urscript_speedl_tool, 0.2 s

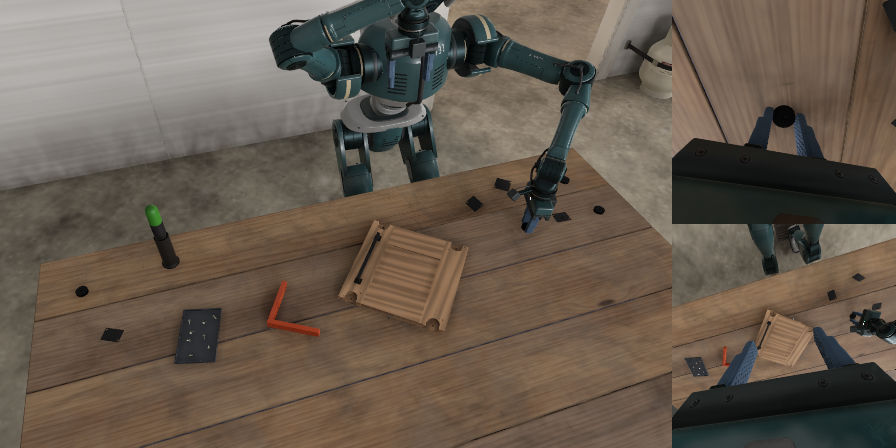R 176 637 1068, 4 100 2, 96 -5 27, 79. L 562 1063 990, -1 100 0, 4 0 100, 30. Base. Camera 1847, 0 73 68, 100 0 0

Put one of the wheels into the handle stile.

speedl(in_tool([-0.045, 0.017, 0.071, -0.46, 0.07, 0.32]), a=5) # right
rq_move(158) # right
speedl(in_tool([0.022, 0.003, -0.071, 0.04, 0.29, -0.25]), a=5) # left
rq_move(194) # left
set_base([0.000, 0.000, 0.00])
